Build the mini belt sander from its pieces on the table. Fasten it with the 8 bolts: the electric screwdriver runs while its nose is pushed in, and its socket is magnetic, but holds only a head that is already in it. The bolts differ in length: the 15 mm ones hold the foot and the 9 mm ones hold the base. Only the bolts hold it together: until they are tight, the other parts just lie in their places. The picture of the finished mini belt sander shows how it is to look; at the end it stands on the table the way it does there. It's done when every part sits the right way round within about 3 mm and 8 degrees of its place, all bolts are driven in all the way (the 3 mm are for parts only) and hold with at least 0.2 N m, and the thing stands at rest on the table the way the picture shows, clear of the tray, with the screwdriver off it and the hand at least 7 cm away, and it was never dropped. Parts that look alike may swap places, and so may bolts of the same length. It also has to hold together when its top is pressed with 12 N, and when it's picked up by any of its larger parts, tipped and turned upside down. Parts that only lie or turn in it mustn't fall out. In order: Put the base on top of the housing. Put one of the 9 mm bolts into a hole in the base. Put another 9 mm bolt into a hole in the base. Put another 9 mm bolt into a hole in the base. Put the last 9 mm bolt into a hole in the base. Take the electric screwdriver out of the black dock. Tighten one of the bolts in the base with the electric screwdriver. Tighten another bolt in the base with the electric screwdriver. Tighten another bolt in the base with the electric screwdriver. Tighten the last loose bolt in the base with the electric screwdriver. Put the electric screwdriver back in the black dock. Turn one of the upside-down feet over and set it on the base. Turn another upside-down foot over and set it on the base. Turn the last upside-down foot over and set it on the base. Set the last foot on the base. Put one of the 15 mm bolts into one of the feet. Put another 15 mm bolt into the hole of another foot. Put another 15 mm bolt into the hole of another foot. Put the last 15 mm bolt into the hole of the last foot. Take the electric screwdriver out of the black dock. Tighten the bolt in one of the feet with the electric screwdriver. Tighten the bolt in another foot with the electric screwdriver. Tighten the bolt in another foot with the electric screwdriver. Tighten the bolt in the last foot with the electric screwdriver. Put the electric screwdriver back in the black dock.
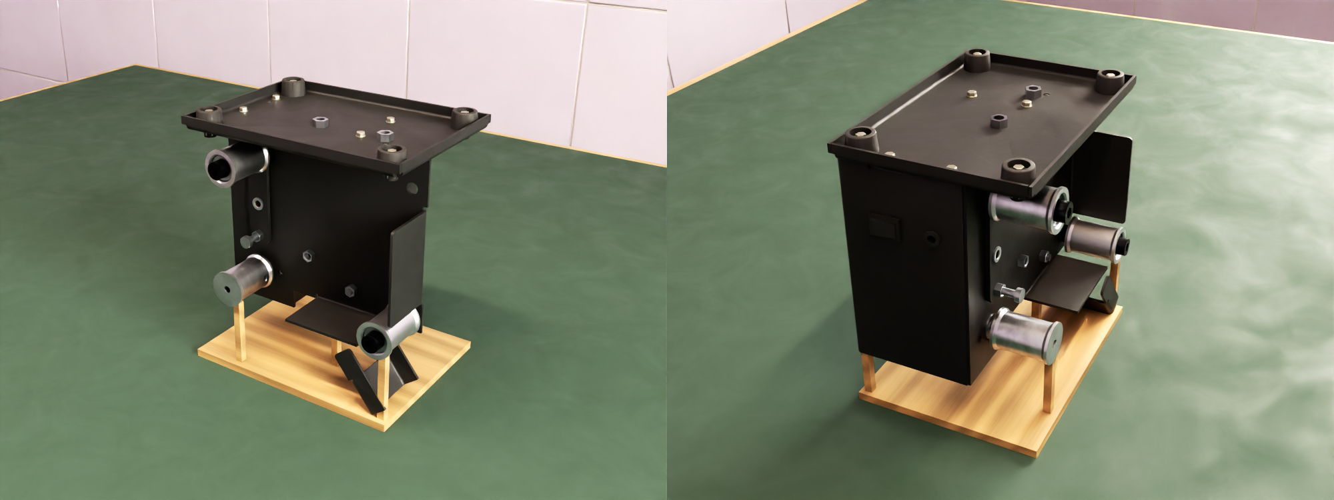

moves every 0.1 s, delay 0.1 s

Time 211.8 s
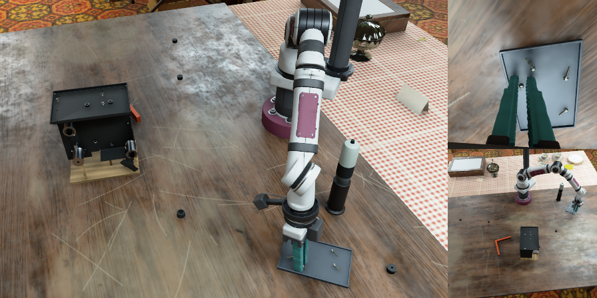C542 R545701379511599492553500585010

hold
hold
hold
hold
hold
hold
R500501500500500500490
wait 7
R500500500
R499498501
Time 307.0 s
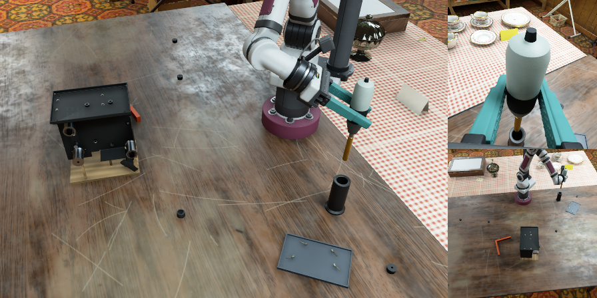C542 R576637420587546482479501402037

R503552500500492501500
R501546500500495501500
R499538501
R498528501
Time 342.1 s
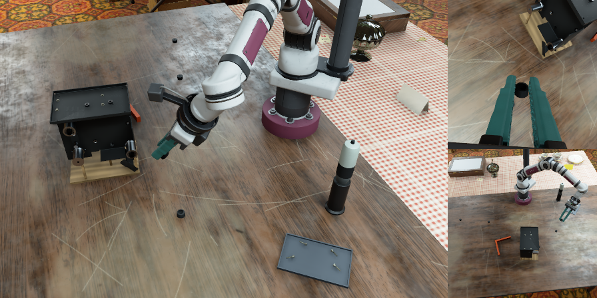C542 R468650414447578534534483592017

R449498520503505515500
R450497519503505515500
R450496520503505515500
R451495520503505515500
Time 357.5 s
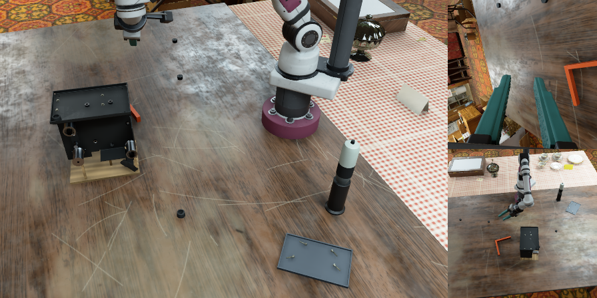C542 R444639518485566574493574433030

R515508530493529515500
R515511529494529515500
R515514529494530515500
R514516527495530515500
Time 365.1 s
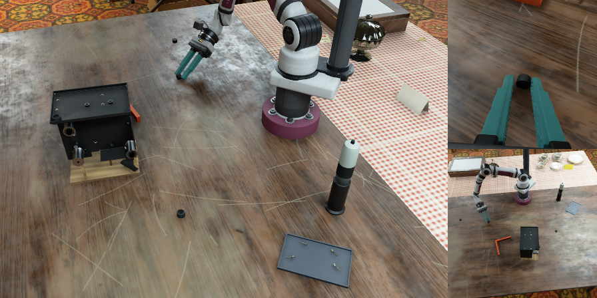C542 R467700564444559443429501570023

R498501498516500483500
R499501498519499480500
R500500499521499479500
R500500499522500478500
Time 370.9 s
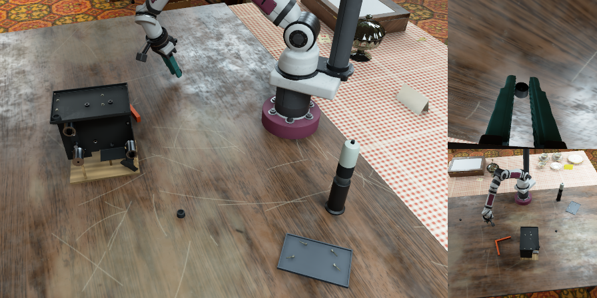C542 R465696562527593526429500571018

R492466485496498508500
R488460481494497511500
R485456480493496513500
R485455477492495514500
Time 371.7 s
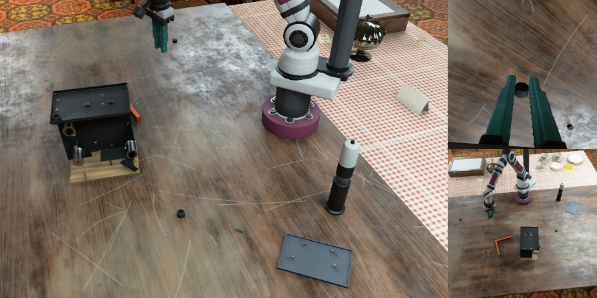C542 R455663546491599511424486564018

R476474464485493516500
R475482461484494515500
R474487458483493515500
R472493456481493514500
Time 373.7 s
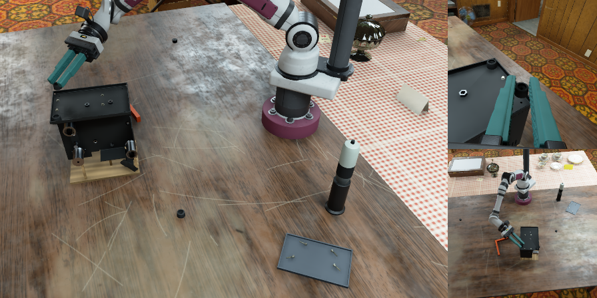C542 R403646467460533414409496541018

hold
hold
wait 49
R500501500
R499503500
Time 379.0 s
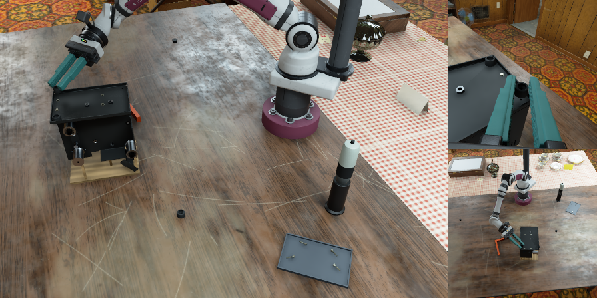C542 R403648467459532414409496542018

R499505501
R499505501
R500504501
R500504500
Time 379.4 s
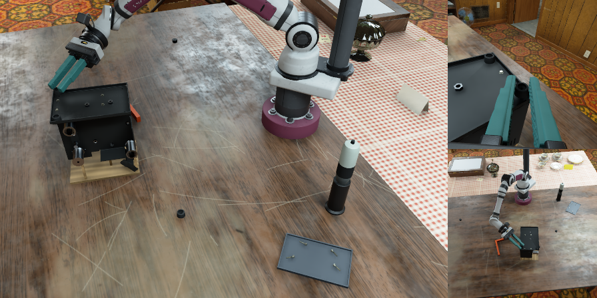C542 R402649468459532414409496542018

R500504500
R500503500
R501502500
hold
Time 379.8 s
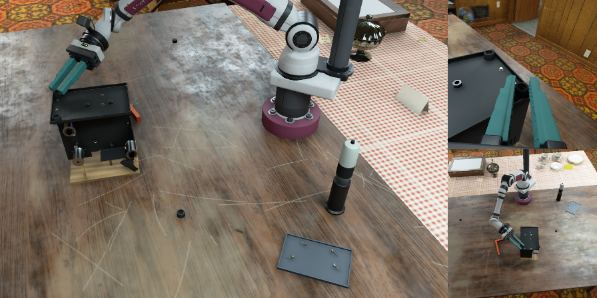C542 R402651468459532414409496542018

R500500500
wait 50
R500500500500500500514
R500500500500500500508
hold
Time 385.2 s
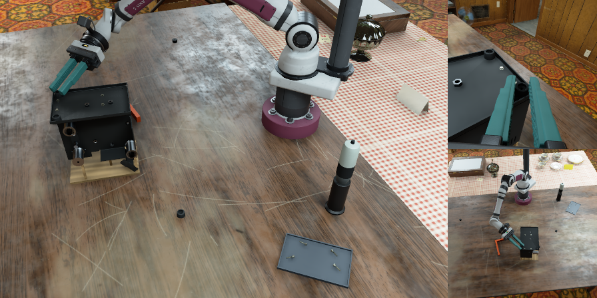C542 R403651468459532414409496542018

hold
hold
hold
R500497500
R501491502
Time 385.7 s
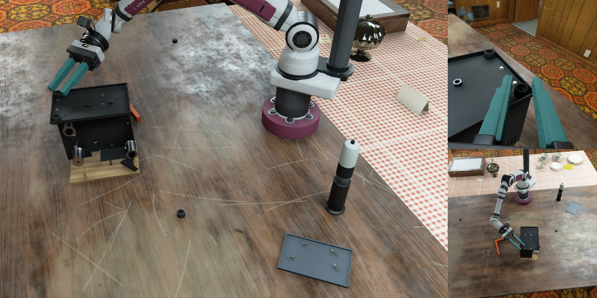C542 R403651468459532414409496542026

R503489508502501501505
R507493519504502502500
R510499531507503503500
R512505542510504505500
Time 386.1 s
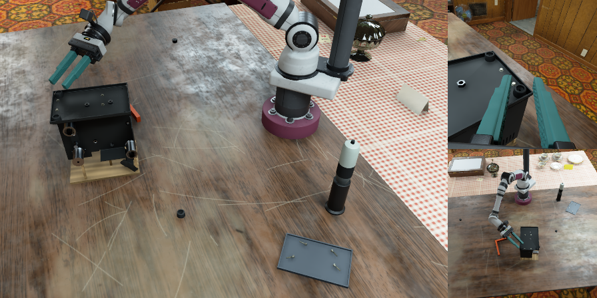C542 R404648472457534416410493543031

R514509547512505506500
R516511549514505505500
R516512549516505505500
R516513548517506504500
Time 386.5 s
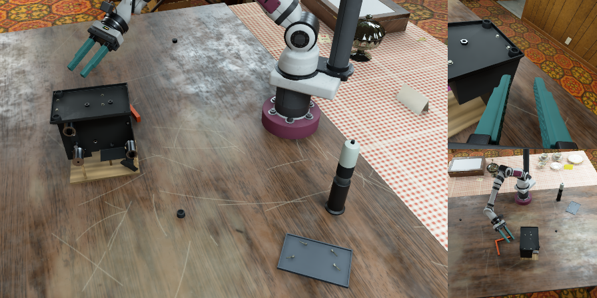C542 R410651491448543426414479547031

R516514548518506504500
R515515549519505503500
R514515549519505502500
R515514548520505501500
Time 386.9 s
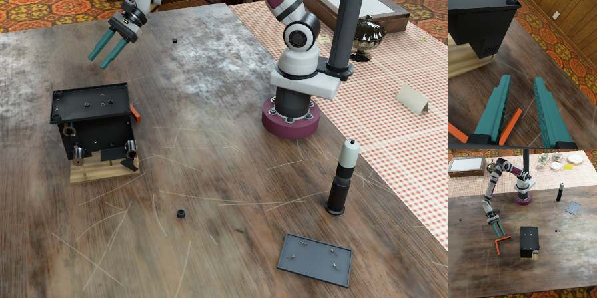C542 R417656511440556443420461547031

R516513548521505500500
R517511549522505499500
R517510550522505497500
R517509550521505496500
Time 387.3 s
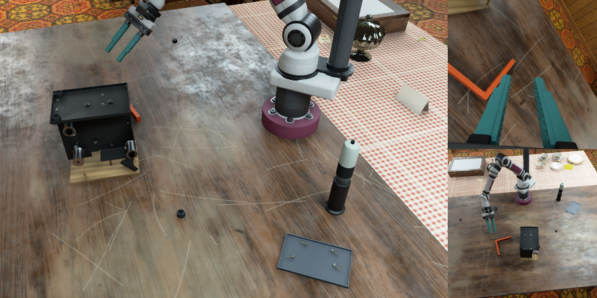C542 R424661532436568466424448539031

R517508549521504495500
R516508550521503493500
R515507549520503492500
R514506549520504491500
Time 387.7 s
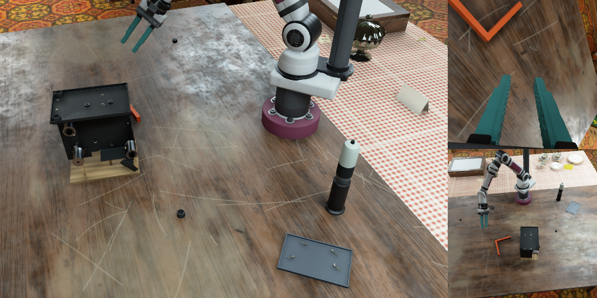C542 R431665552440579491422444526031

R513505548519503490500
R513504547517503489500
R515505548515503489500
R516507549515503488500
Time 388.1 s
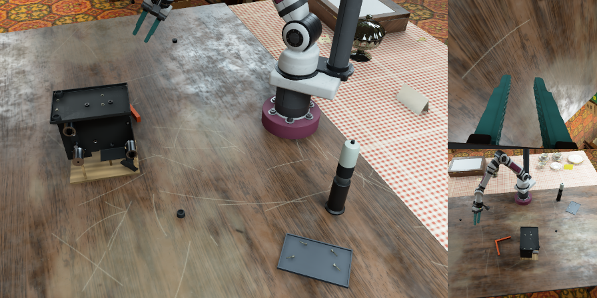C542 R437667572452586514415450515031

R516509550514502487500
R516512551513502486500
R516515550512502486500
R516517550511502486500
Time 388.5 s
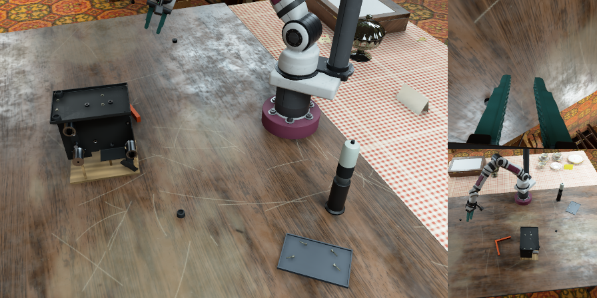C542 R444671593469590531407464509031

R515519549510502486500
R514522548509502486500
R514525546507502487500
R514526544506502488500
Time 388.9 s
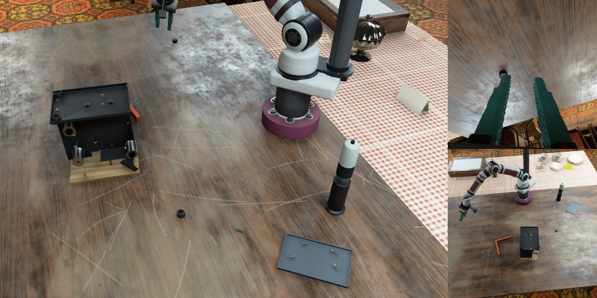C542 R451679614488589543402483508031

R512525538505501489500
R509525527504501491500
R506522517503501494500
R502518508
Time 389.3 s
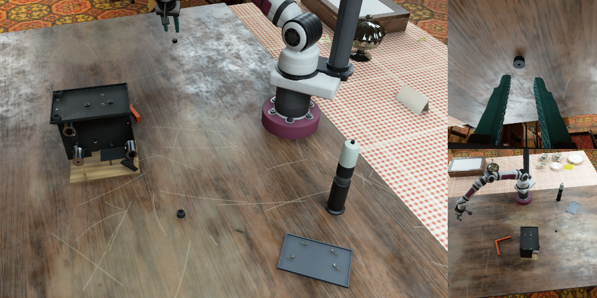C542 R456690629503588548400499509031

R500513503
hold
hold
R500500500
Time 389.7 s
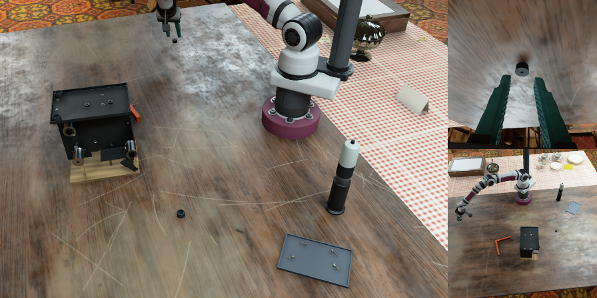C542 R457695631505587549400501509031

hold
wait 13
R500501500
R500504500
R500508500
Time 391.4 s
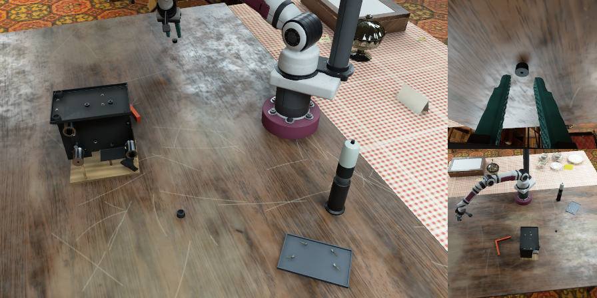C542 R457696631505587549400501509031

R500509500
R500508499
R500507499
R500505499
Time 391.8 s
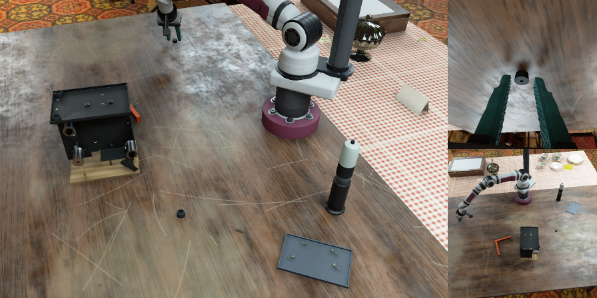C542 R457699631505587549400501509031

R500503500
R500502500
hold
hold
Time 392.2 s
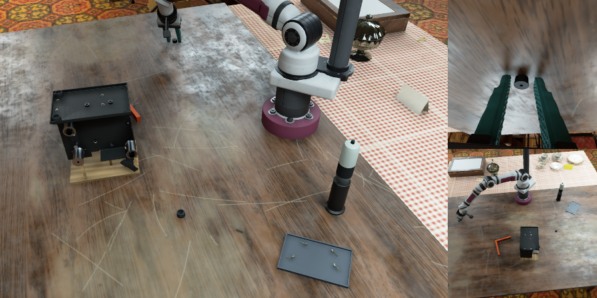C542 R457701630505587549400501509031

R500500500501500500483
hold
hold
hold
hold
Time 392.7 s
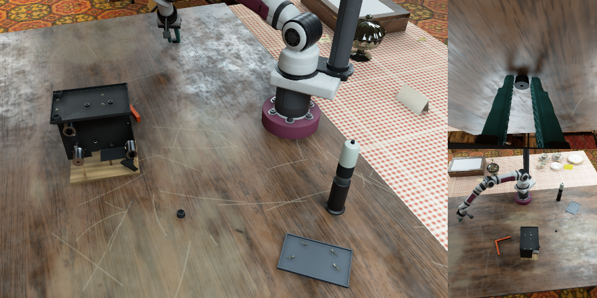C542 R457701630505586550400501509019

hold
R500500500500500500492
R500498500
R500495500
R501491500
R501490499
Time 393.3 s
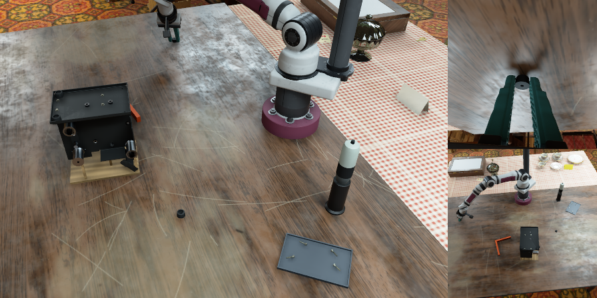C542 R457700630505586550400501509019

R500493500
R500498500499500499500
hold
R500500500500500500500
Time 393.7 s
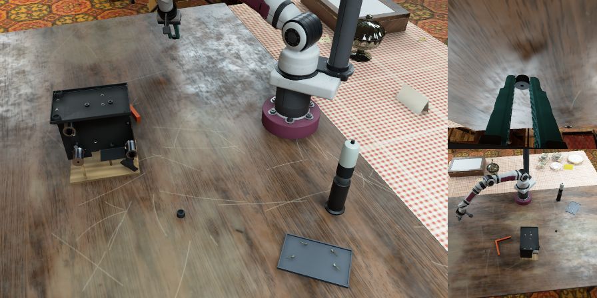C542 R457697630506587550400501509019

hold
hold
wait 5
R500497499
R500490498499500501500
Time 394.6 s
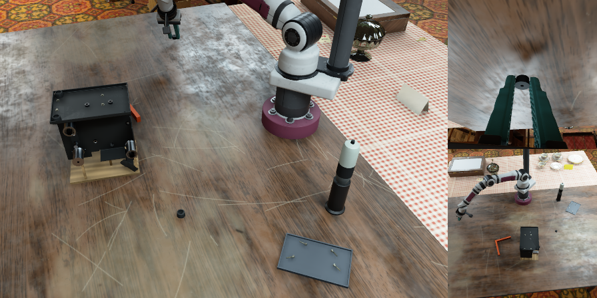C542 R457697630506587550400501509019

R498486491497500503500
R496488480493500507500
R495492468488501511500
R496496459482502514500
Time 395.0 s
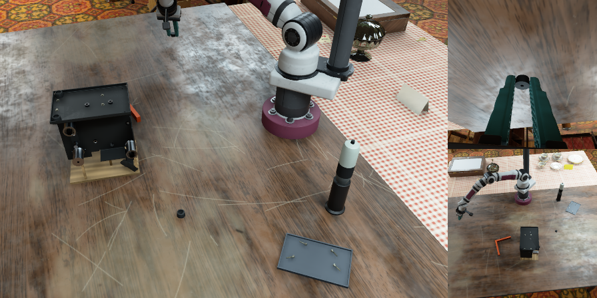C542 R456692626501589546400496509019

R496500454477502516500
R495501450473503516500
R494502449470503515500
R494502450468503513500
